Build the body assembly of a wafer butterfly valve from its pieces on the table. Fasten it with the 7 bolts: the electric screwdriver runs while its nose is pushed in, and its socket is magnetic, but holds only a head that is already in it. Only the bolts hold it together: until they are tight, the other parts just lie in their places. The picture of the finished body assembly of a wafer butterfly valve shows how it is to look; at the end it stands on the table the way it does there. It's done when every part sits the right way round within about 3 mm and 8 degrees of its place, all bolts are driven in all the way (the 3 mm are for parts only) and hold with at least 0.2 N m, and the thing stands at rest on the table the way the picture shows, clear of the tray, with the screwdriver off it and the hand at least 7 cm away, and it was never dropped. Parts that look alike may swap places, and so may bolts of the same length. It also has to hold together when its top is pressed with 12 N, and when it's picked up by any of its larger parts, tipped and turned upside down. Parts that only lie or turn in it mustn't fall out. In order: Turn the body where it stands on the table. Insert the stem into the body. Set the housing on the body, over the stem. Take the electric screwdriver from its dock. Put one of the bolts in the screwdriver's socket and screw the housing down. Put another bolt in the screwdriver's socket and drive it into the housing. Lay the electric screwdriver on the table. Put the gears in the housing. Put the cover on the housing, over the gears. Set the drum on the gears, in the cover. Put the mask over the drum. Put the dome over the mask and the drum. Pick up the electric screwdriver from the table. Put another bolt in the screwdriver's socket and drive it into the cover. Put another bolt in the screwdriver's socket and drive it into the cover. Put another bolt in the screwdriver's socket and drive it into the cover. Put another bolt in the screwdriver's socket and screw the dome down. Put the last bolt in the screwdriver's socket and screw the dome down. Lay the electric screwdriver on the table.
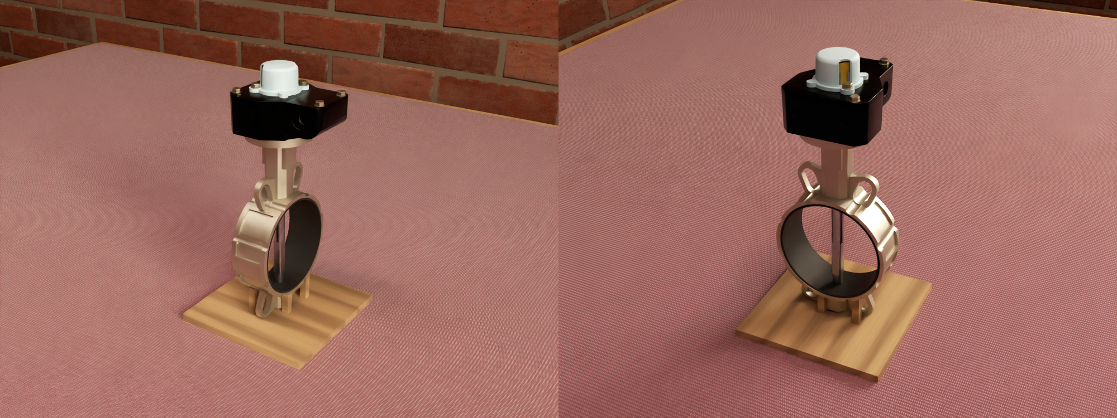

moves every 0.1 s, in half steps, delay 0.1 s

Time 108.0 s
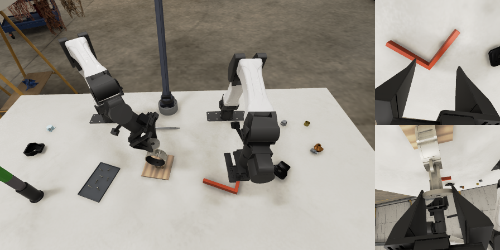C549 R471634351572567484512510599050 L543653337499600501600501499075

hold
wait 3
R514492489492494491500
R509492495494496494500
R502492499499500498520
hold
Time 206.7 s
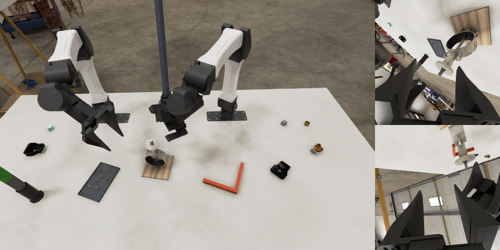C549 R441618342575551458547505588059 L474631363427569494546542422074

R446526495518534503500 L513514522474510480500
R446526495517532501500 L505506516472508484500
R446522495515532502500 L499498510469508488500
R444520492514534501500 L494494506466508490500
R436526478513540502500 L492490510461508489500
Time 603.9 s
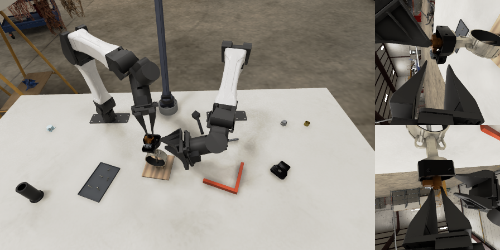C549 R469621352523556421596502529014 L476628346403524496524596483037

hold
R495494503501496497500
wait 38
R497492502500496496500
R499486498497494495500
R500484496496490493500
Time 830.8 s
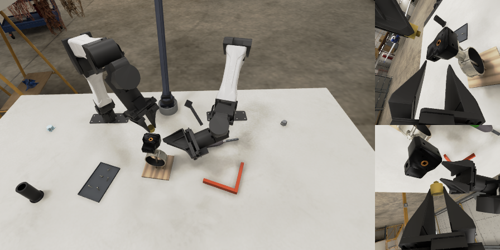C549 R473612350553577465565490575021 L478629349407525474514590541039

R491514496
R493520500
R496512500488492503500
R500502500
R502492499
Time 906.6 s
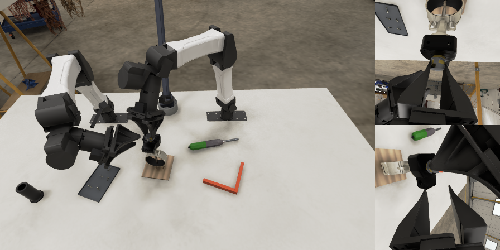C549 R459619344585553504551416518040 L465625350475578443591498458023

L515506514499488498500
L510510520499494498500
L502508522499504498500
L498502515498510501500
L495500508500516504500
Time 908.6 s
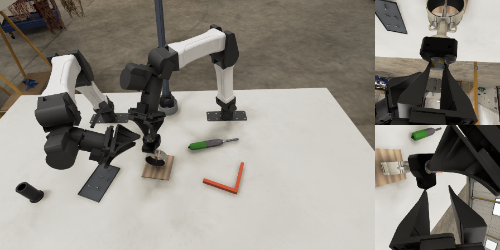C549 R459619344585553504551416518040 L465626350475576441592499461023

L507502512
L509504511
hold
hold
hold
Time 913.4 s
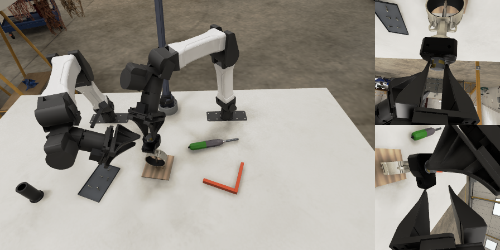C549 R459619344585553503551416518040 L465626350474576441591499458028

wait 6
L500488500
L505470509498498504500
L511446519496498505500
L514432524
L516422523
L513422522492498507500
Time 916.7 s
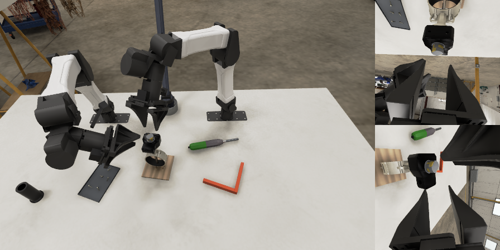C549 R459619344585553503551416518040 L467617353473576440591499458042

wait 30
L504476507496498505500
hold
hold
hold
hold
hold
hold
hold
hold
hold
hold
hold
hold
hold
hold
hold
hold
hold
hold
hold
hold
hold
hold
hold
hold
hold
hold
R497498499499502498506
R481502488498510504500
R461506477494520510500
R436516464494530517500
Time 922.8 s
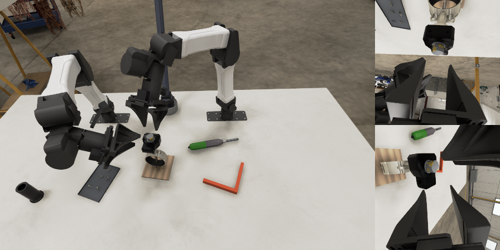C549 R459619344585553503552416518046 L467617353473575440591499458042

R414520454494540522500
R398522449492548526500
R390524449494550529500
R385530455497552530500
R384532458497554530500
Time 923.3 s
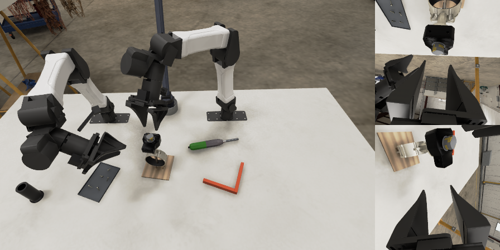C549 R444624337577562486563423505046 L467617353473575440591499458042

R378536463498554532500
R375536470500556531500
R375532474498554532500
R375532482500554531500
R374532489500554531500
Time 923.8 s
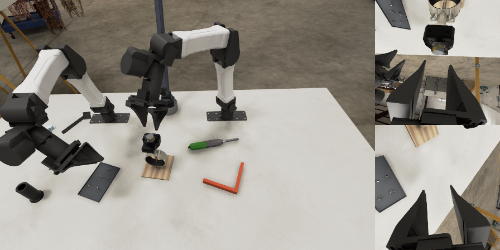C549 R424631332560573468573434484046 L467617353473575440591499458042

R374532496502556531500
R373532501502556531500
R373532506502556531500
R373532510504556530500
R373532518504556530500
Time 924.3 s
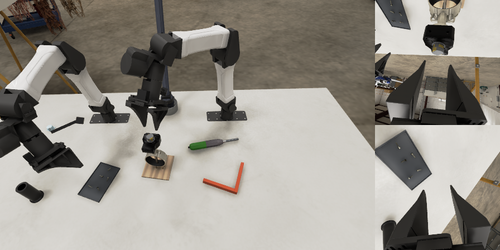C549 R406636332539582458574445462046 L467617353473575440591499458042

R373530525507554531500
R375528533507554531500
R379526540507554531500
R383524546509556530500
R389524552509556530500
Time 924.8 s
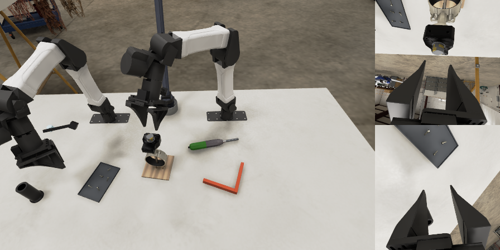C549 R384643338511589455566460437046 L467617353473575440591499458042

R391522556510556529500
R393522559509556527500
R398520563511556526500
R401520568511558526500
R406518573511558526500
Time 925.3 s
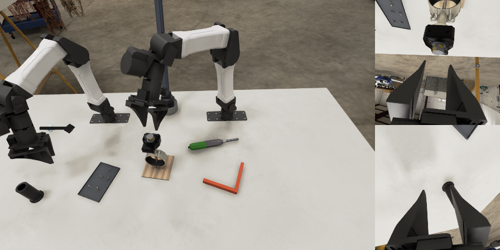C549 R367648348487592463549474417046 L467617353473575440591499458042

R410516575509558527500
R413514580509558527500
R414512582509558527500
R418512584509558527500
R421512587509556527500
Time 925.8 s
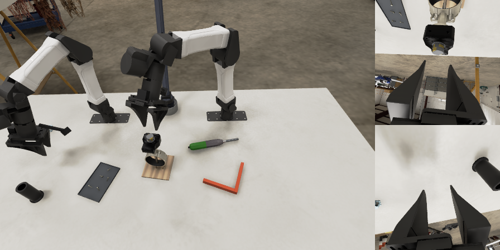C549 R353652361466591478524485404046 L467617353473575440591499458042

R426512591509556527500
R431510595509558527500
R434508596507558528500
R437508598509558530500
R441508600509558530500
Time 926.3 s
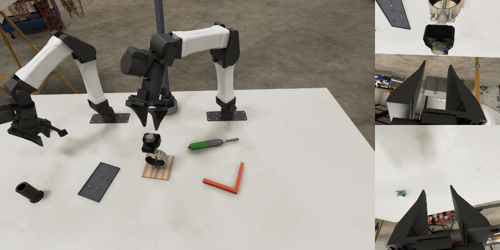C549 R342654377452587496496493400046 L467617353473575440591499458042

R445508603509556530500
R447508606510556532500
R446508609510556532500
R449510610511554531500
R452512603512546528500
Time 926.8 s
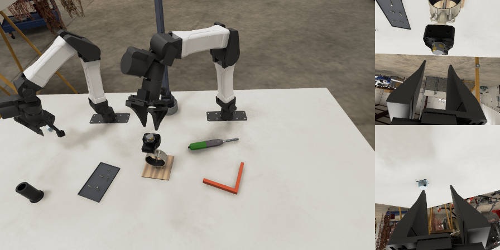C549 R334657394443580518468498405046 L467617353473575440591499458042

R459516595514536524500
R467522573513524518500
R472528554510516513500
R475526536
R478524522506504506500
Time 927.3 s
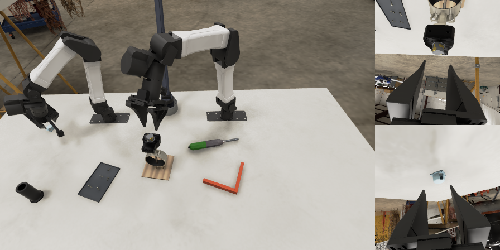C549 R329662408441574533451500413046 L467617353473575440591499458042

R483520515
hold
R493508504503500501500
R496500500499500503500
R497500499
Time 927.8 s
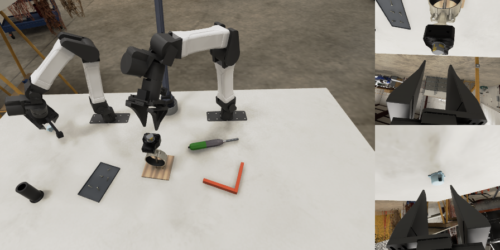C549 R327663408440572534450499413046 L467617353473575440591500458042

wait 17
R495510503500500500500
R490522506499498498500
R486530511
R481536516501496497500
R482540517
R479536515
R479532512
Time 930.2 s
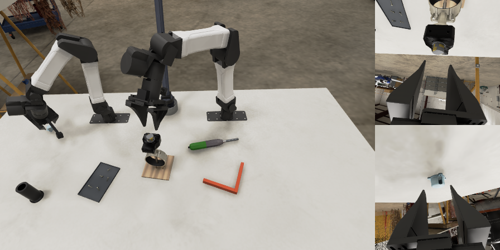C549 R325666411440573534450500414046 L467617353473575440591500458042

R482532509502496499500
R486530508
R491528505
R494524506501498497500
R499518505
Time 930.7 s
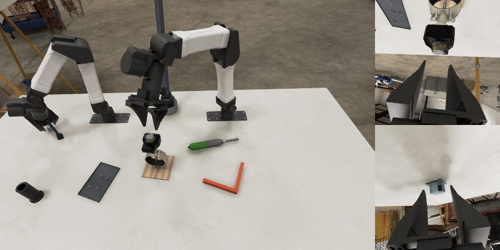C549 R322670412440572534451500413046 L467616353473575440591500458042

R498508504
R498500501498500501500
R498498501
hold
R498498501
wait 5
R498498501500500500493
hold
R498498501500500500493
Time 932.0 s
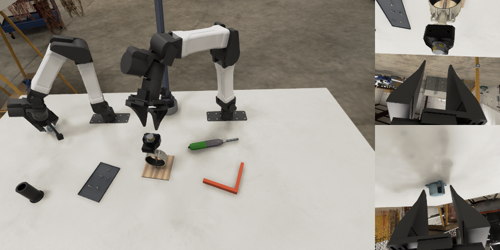C549 R321670412440572534451500413039 L467616353473575440591500458042

hold
R498498501500500500493
hold
R498498501498500501493
hold
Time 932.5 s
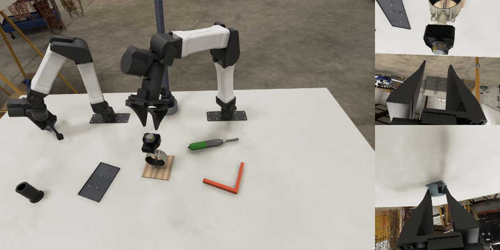C549 R321670412440572534451500413027 L467616353473575440591500458042

hold
hold
hold
hold
hold
hold
hold
hold
hold
hold
hold
L505480504
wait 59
R498492501 L505482504495500503500
R502474499500500500500 L502484508490506499500
R505454492501496497500 L503486512487514494500
R509436472500484496500 L505486520480522486500
R508420447497470495500 L510484529477528481500
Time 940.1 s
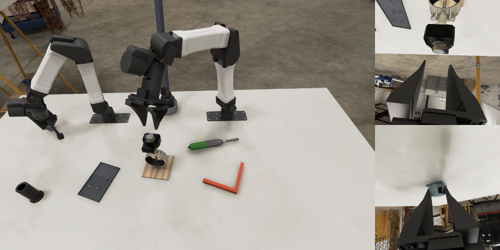C549 R322670412441573535451502413026 L467616354473575439590498457042

R509416422497458495500 L515482533472532477500
R517426408498448492500 L521478532468534475500
R523440402499444491500 L525476530466536474500
R527452405501442490500 L526476529465536472500
R530468403504440488500 L527476526464536470500
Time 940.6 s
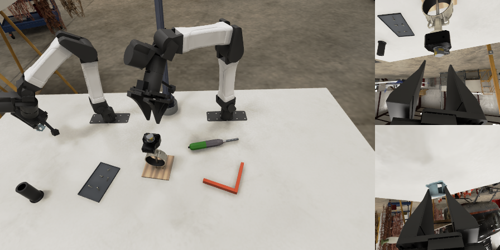C549 R323657399435574520471500404026 L469616360471571436579481442042

R529474401504440488500 L528476523464536470500
R532474397504438488500 L528478523464536470500
R532472397504438491500 L529478522464534470500
R536474397503438493500 L528478520465532472500
R541472397503438493500 L527476519466530474500
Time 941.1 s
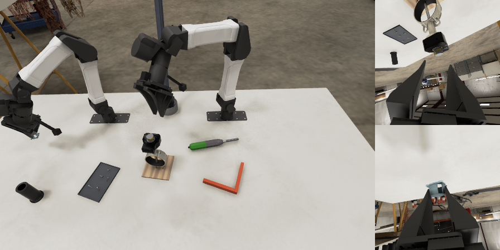C549 R328652382435576499503502400026 L473614366468566432561459432042

R545470396502440496500 L525478515470526476500
R549468394502440496500 L525480511472522480500
R554468396501440497500 L520482507476516484500
R559468400501438497500 L518486503481512488500
R565468403501438497500 L513488502485508490500
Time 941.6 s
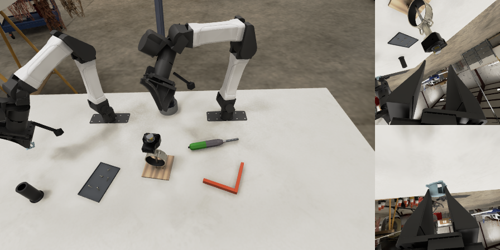C549 R335647364439576478535501406026 L477612370466560428545443431042

R571468404502438499500 L510490501488506496500
R576466405502438499500 L508492502
R582468407500440500500
R588468413502440499500 L504494500496502500500
R592468417502440499500 L502494499497500499500
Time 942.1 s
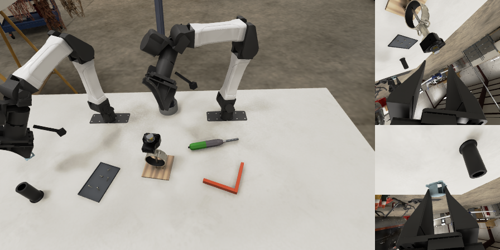C549 R348641348449575458564500423026 L478612370466559427541439432042

R598468423502440499500 L502496499
R603468427500440500500
R607470434500440500500
R611472441500440500500
R614472446502440499500
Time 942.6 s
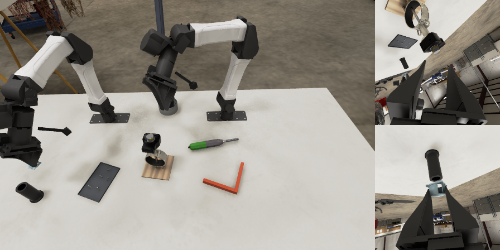C549 R365636334465574442585499447026 L478612370466559427541439432042

R617472451501440502500
R620472456501440502500
R623472464501438502500
R624470473501440502500
R623468480501440502500
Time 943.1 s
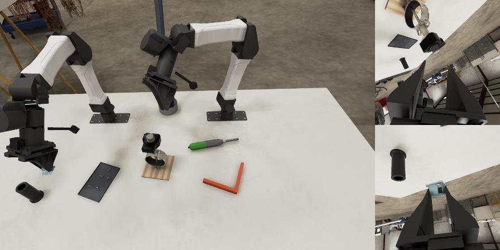C549 R385631326485573433598499478026 L478612370466559427541439432042

R626468488501440502500
R627468494501438502500
R628470500502438503500
R628472507500440504500
R627472513500440504500
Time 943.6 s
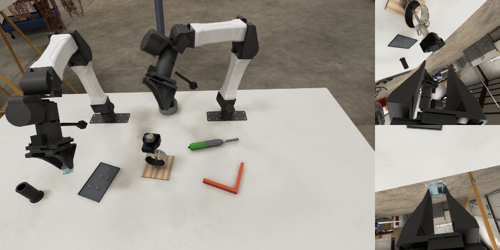C549 R407624324507571430599500510026 L478612370466559427541439432042

R624472521500440504500
R620472526500440504500
R618470530499440505500
R616472538499440505500
R614474543499440505500
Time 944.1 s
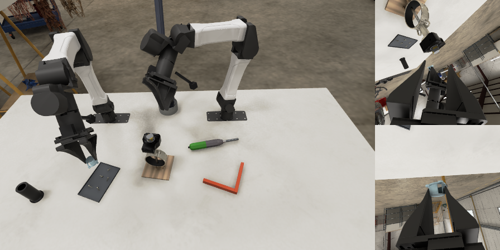C549 R426619326526569433592502539026 L478612370466559427541439432042

R610474548498438504500
R608476552498440504500
R607476558496438505500
R605476563496438505500
R604478566495438503500
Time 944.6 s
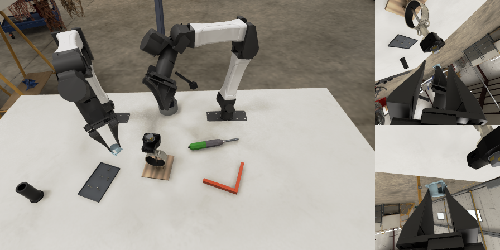C549 R445614334546568442575506566026 L478612370466559427541439432042

R599476572492440502500
R591466578488442500500
R583464581486444497500
R574474570485450495500
R562486554484458493500
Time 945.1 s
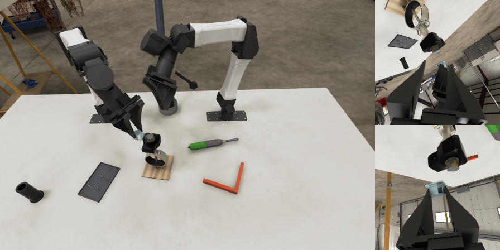C549 R464610346563566458548510587026 L478612370466559427541439432042

R540498536487470494500
R525510522
R514516512
R509512507493492497500
R509504507
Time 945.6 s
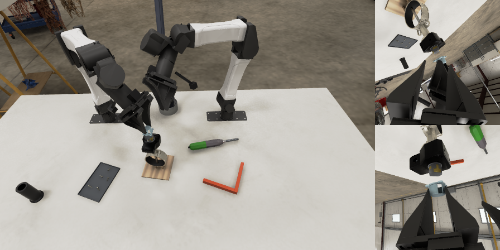C549 R469613352568565465536512592026 L478612370466559427541439432042

R506494506494494494500
R504492502495498496500
R500494500498500497500
R499494498499500498500
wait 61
R504492502
R506492506495498496500
R509492507494498494500
R506496506
R506500506
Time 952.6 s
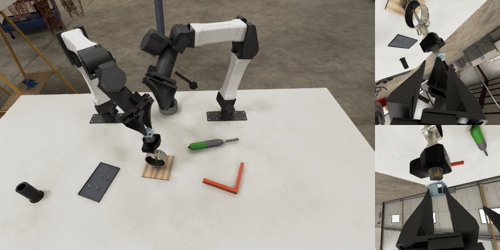C549 R469615351568565465536512592026 L478612370466559427541439432042

R504498507495498496500
R503494505
R501494502498500497500
R499496498499500498500
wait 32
R503500498
R502500496498500497500
R502496499497502495500
R501490502
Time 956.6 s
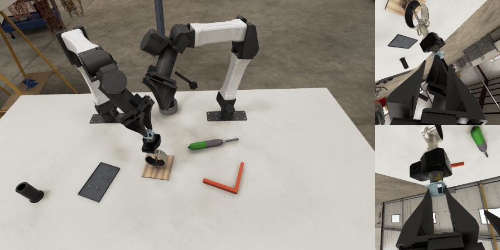C549 R469616351567565465536512592026 L478612370466559427541439432042

R499492503
R499492503
R499494503
hold
R499496503
R499496503
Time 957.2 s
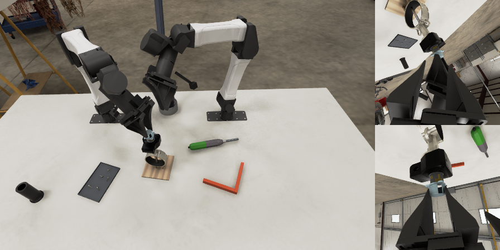C549 R469617351567565465536512592026 L478612370466559427541439432042

R496500505501502497500
R493506509502502499500
R497506511
R502508511503500501500
R508512505
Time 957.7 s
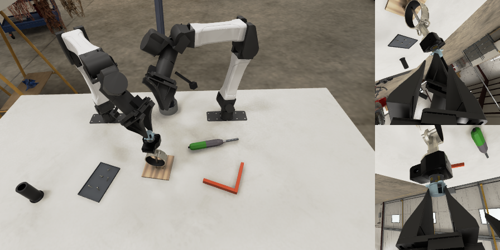C549 R469618351568565465536512592026 L478612370466559427541439432042

R511516498507502503500
R504522500510502508500
R498526504513504513500
R498526504512502516500
R497526502511500519500
R498526504513504518500
R498526504515508517500
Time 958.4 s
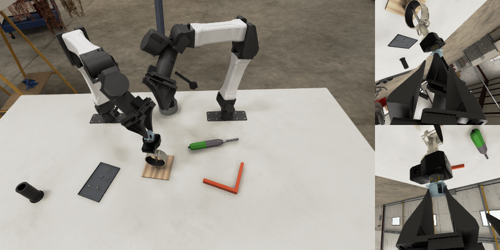C549 R469618351566567466536511593026 L478612370466559427541439432042

R498526504514508515500
R498526504514508515500
R491528505514500515500
R488530507513494513500
R488532507
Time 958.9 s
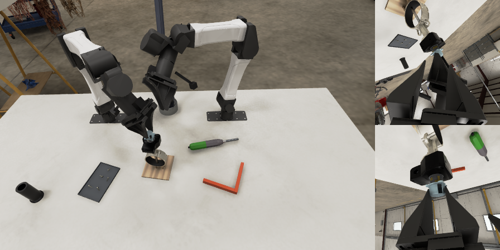C549 R470619351563571468537509592026 L478612370466559427541439432042

R486532508512494512500
hold
hold
hold
hold
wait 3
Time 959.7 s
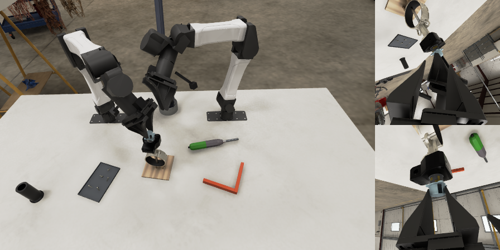C549 R469619351563571469536509593026 L478612370466559427541439432042

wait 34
R489528509511498510500
R492506507505500504500
R496486505500502500500
R498480504499502498500
R498478504498500497500
R498478504
hold
hold
hold
hold
hold
R499478503497500495500
R502480499496502489500
R503480498492502484500
R502480499490502480500
R499482503490500480500
R498480504490500483500
R498478501
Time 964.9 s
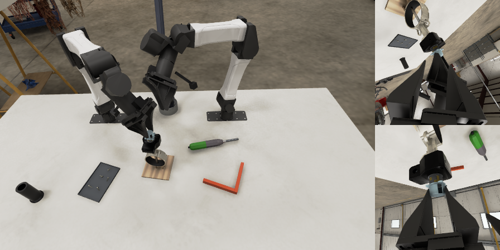C549 R469618351565568467537510593026 L478612370466559427541439432042

R500478500
hold
R501488497497500495500
R500494500499500498500
hold
hold
R499494498
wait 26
R501496497
R501500495500500496500
R500504493
R500508493498498497500
R500510493497496499500
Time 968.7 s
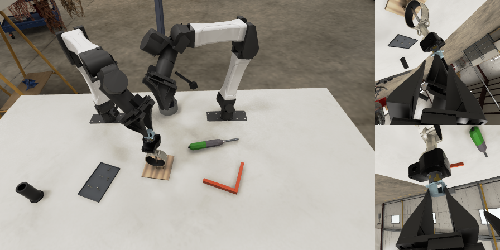C549 R469617351567565465536511592026 L478612370466559427541439432042

R497514495500498500500
R496514498501498502500
R496518500504498502500
R494522501
R494522501505498504500
hold
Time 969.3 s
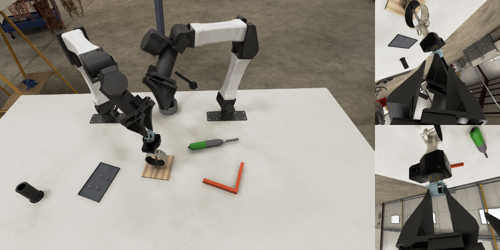C549 R469618351567565466536511593026 L478612370466559427541439432042

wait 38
R494512501503500501500
R496506505502502499500
R496504505502504499500
R496506505
R498518504504504500500
R500534500507504503500
R500536500510504508500
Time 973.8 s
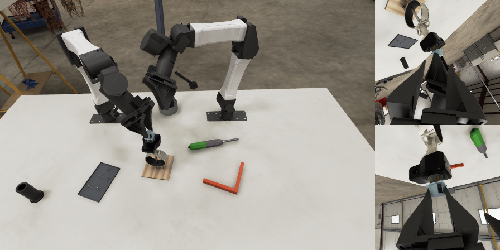C549 R469618351568565466536511593026 L478612370466559427541439432042

R499532503512504512500
R497528502511502514500
R496528500510500517500
R494526501511502519500
R495518503512506516500
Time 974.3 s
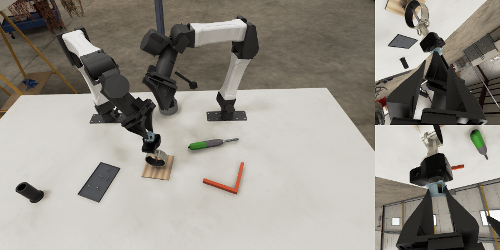C549 R469620351566568467536510593026 L478612370466559427541439432042

R498508504511510514500
R498506504510510513500
R493508504512506512500
R489512504511496510500
R487512505510494508500
